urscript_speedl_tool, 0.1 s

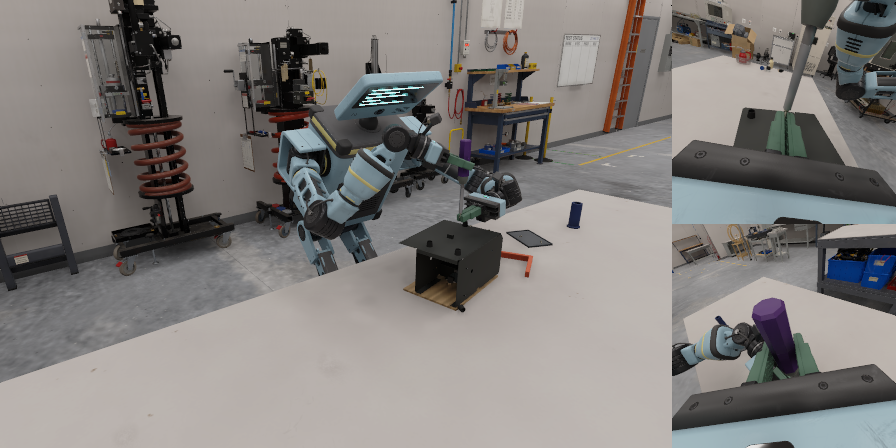R 345 249 1101, 93 37 -4, -4 -1 -100, 27. L 345 402 1107, -81 14 -56, -57 0 82, 2. Base. Camera 624, -1 35 94, 100 4 0

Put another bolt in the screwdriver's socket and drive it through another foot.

speedl(in_tool([0.000, 0.004, -0.001, 0.00, 0.00, 0.00]), a=5) # right
rq_move(255) # right
speedl(in_tool([0.000, 0.000, 0.000, 0.00, 0.00, 0.00]), a=5) # left
rq_move(247) # left
set_base([0.000, 0.000, 0.00])
